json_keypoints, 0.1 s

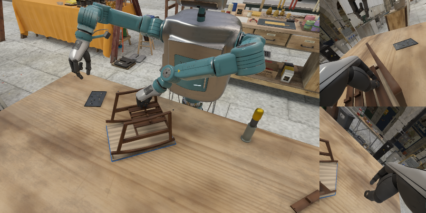R 540 -350 287, 0 0 -100, 100 0 0, 12, tips 15 28 124, 15 66 125, 7 43 74. L 437 -127 128, -17 -21 -96, -75 66 -1, 0, tips 15 -38 125, 16 -56 126, 7 -44 66. Base. Camera 989 238 678, -68 -34 -65, -46 89 1
{"right": {"points": [540.1, -349.8, 407.2, 524.0, -349.7, 287.2, 555.6, -349.7, 287.1], "thumb": [15.4, 27.9, 124.3], "index": [15.3, 65.7, 125.3], "middle": [6.6, 43.3, 73.9]}, "left": {"points": [457.7, -101.4, 243.0, 429.3, -120.6, 127.5, 444.4, -133.8, 127.8], "thumb": [15.2, -37.6, 124.8], "index": [16.0, -55.7, 126.2], "middle": [6.6, -44.1, 66.3]}, "base": [0.0, 0.0, 0.000]}

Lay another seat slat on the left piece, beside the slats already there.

{"right": {"points": [539.9, -349.8, 407.3, 524.0, -349.8, 287.3, 555.5, -349.7, 287.2], "thumb": [15.3, 28.0, 124.3], "index": [14.8, 66.2, 125.5], "middle": [6.6, 44.0, 73.2]}, "left": {"points": [456.9, -100.8, 240.0, 428.6, -119.9, 124.5, 443.6, -133.1, 124.8], "thumb": [16.0, -44.6, 122.8], "index": [17.0, -47.5, 123.6], "middle": [6.5, -44.1, 66.7]}, "base": [0.0, 0.1, 0.000]}
